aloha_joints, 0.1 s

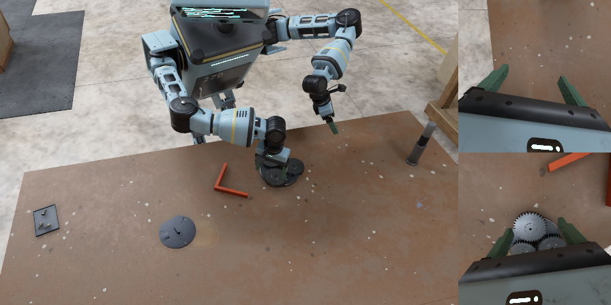R joints 120 13 -92 70 -90 87 -70, 597 -56 82, 0 0 -100, -79 -61 0, 90. L joints 145 42 -124 116 -105 86 -49, 520 294 115, 27 43 -86, 85 -53 1, 101. Torso joints 346. Base. Camera 1276 -578 1078, -61 31 -73, 47 88 -1
[2.531, 0.733, -2.157, 2.019, -1.840, 1.506, -0.859, 0.92, 2.091, 0.225, -1.614, 1.219, -1.577, 1.516, -1.229, 0.82, 0.346, 0.000, 0.000, 0.000]

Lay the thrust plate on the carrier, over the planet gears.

[2.527, 0.733, -2.159, 2.017, -1.841, 1.502, -0.860, 0.92, 2.089, 0.295, -1.620, 1.253, -1.576, 1.509, -1.099, 0.78, 0.347, 0.000, 0.000, 0.000]
